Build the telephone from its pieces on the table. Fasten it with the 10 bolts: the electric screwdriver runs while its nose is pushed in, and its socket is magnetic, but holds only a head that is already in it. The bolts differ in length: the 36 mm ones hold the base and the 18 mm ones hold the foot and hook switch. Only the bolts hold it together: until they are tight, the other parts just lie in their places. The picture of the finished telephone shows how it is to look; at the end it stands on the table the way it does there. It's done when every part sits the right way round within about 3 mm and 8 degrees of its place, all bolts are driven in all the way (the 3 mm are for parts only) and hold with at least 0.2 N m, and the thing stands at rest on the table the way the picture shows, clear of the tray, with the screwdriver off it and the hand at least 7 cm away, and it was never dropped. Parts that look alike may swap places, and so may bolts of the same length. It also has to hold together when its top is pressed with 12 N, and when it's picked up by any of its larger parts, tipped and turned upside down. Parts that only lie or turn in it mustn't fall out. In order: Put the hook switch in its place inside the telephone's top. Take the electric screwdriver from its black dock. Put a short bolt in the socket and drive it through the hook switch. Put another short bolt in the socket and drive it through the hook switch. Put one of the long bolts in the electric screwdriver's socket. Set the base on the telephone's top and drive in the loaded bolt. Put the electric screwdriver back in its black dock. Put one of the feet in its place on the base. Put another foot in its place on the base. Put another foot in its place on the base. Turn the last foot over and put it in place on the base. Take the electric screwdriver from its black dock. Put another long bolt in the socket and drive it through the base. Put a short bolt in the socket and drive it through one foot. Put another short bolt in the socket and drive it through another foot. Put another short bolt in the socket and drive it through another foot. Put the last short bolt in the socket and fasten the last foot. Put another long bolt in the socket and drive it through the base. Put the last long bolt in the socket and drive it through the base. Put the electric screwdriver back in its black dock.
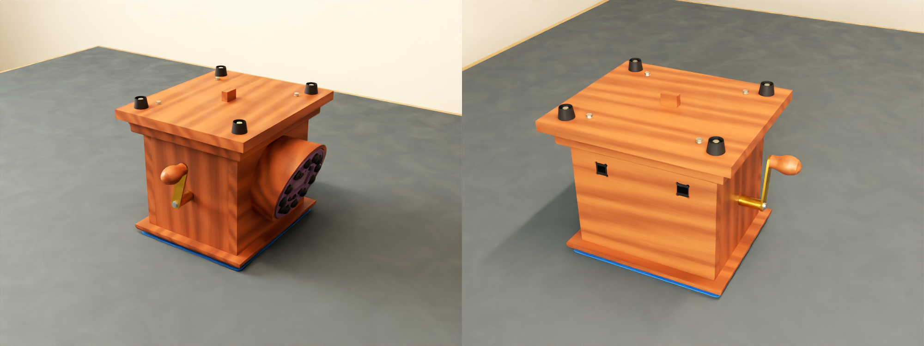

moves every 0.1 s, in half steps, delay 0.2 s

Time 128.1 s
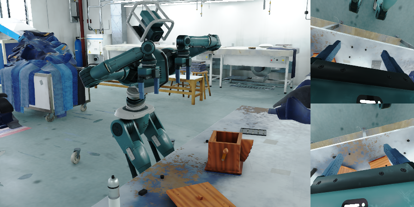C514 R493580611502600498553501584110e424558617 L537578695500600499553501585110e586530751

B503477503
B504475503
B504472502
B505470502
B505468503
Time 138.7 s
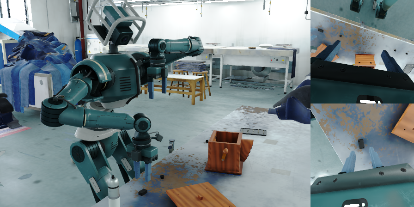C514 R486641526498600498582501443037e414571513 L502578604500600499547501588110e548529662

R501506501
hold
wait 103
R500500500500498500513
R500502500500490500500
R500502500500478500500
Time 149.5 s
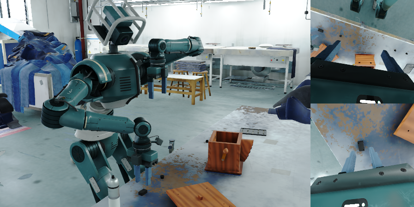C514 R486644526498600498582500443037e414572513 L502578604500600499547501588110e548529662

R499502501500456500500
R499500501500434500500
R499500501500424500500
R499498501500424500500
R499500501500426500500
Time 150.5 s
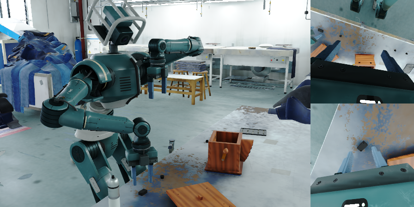C514 R487645527501600497593500537050e414571513 L502578604500600499547501588110e548529662

R499518501500452500500
R499532501501472501500
R500540500
R500540500500498500500
R500530500
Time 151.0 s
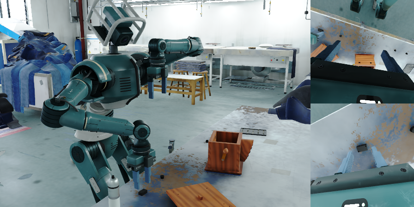C514 R487648528502600498563500578050e415572513 L502578604500600499547501588110e547529662

R500518500
R500508500
R500504500
hold
hold
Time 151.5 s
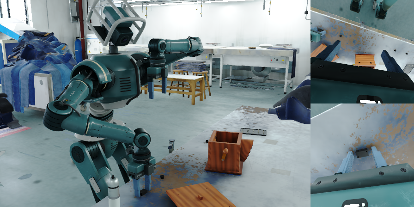C514 R487655528502600498562500578050e416574513 L502578604500600499547501588110e547529662

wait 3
R500500500500500500495
hold
hold
R500500500500500500495
hold
R500500500500500500495
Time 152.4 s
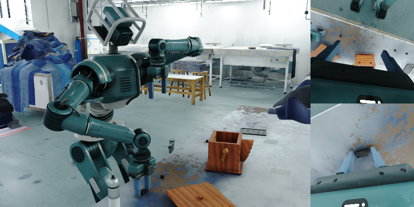C514 R487655528502600498562500578045e416574513 L502578604500600499547501588110e547529662

hold
R500500500500500500495
hold
R500500500500500500495
hold
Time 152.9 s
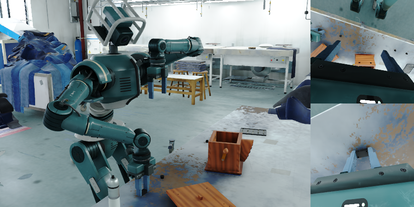C514 R487655528502600498562500578031e416574513 L502578604500600499547501588110e547529662

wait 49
R500498500 L501500499500500503460
R500490500 L506502497498496507460
R503480500 L513506496497490517460
R501468501 L521508491494484528460
R504456504503500497500 L532508487492480541460
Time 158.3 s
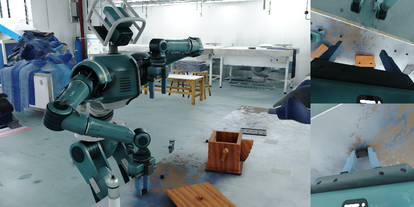C514 R487654528502600498562500578031e416574513 L503578603498600499547502588097e548530663

R512438513510500488500 L539510483489474552460
R525426523519498479500 L546512479487470559466
R534420536529500470500 L553512478487466565500
R544418549537500460500 L557512476485464569500e518590563
R551416560542500452500 L559508475485464569500
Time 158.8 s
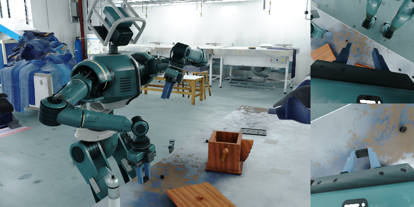C514 R489641531510599505561490578031e412570513 L511581600462591486523524594052e556546675

R555410567548500446500 L562506472485464572500
R557404567553500442500 L562506472485464572500
R559398565554500441500 L563504471485464569500
R556398562553500442500 L563502471487466565500
R548408554545500449500 L556502472487470556500
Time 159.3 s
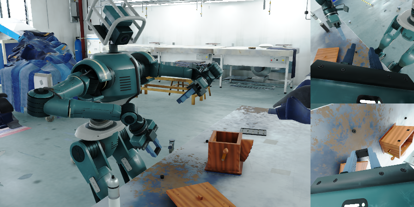C514 R502617546549577540545438564031e401563516 L526583593424549457471534590036e558570688

R533442535529500467500e503520500 L532502481492482535500
R518472519516500482500e501532501 L512500489495492515500e496516501
R508484509509500489500e497536506 L502498493498498507500
R507486507509500492500 L502498496498498504500
R508488509509500492500e498534507 L500506494500498506500
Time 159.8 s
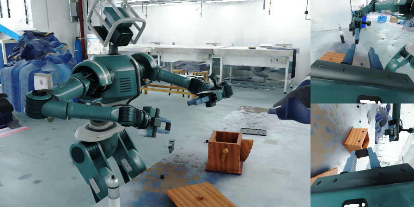C514 R512599557570539559517409539031e400566516 L537584587422512438442524578036e554585690

R510484507506502492500e498532507 L503500494498496504500
R508488506506502492500 L503500494498496504500
R508486509506500492500e501528504 L502502496500496506500
R508484509507500493500 L503498494500498506500
R508486509507500493500e503528506 L502500496500498506500
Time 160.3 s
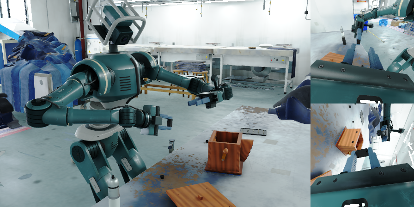C514 R514595559573529561510406533031e400573518 L537584586424508436439522576036e554585690

R508484509507500490500 L503500494498498504500
R508486509507500490500 L503500494497496506500
R516476517512500486500e512550513 L496500487498496507500
R532462531519500479500e530588524 L485500478498496507500
R540458539520500478500e543598531 L475500471500498506500
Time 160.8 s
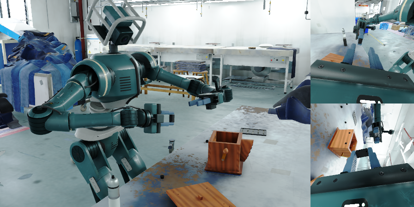C514 R516591561575520563503404527031e401580519 L538584584425504434436520574036e553587689

R539470535515500483500e544576527 L473500471
R528482526509500492500e538550520 L475500477
R518494516 L481502485
R510498507e513514505 L490502493
hold
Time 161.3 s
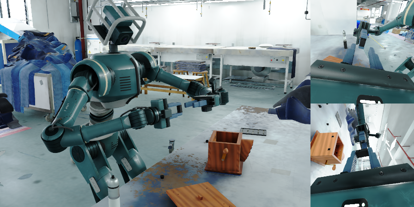C514 R524583569576500564489402514031e410599525 L532584578426500433434517573036e552589685

hold
hold
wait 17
L499500499
L493500496
L488500490
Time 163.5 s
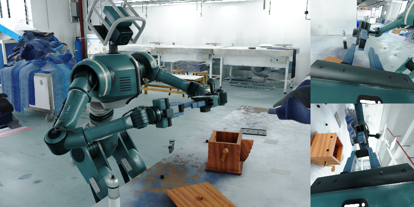C514 R526583570577500564489401513031e412601526 L531584577426501433434517573036e552589685

L482502484
L479502481
L478502480
L478502482
L482502484
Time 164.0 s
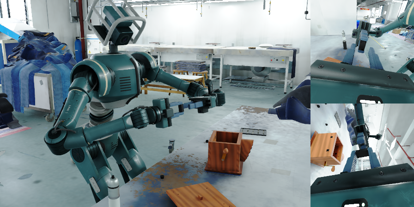C514 R526583570577500564489401513031e412601526 L528585574426501433434517573036e552590683

L488500490
L495500494
hold
hold
hold
